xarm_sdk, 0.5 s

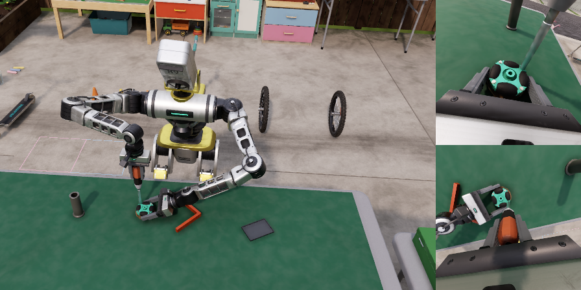R 389 -125 190, 0 0 -100, 1 -100 0, 30. L 410 -99 15, 11 -89 -44, -99 -12 0, 78. Base. Camera 1525 248 1286, -78 -4 -62, -9 99 5
right.set_servo_cartesian([389.2, -124.8, 190.1, -180.0, 0.0, 0.3])
right.set_gripper_position(234)
left.set_servo_cartesian([410.1, -98.6, 15.5, -179.7, -64.0, -83.7])
left.set_gripper_position(605)
base.move(0.0, 0.0, 0.0)

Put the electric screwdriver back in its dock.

right.set_servo_cartesian([388.7, -124.9, 202.3, -180.0, 0.0, 0.3])
right.set_gripper_position(0)
left.set_servo_cartesian([410.0, -98.6, 11.5, -179.2, -63.9, -84.0])
left.set_gripper_position(529)
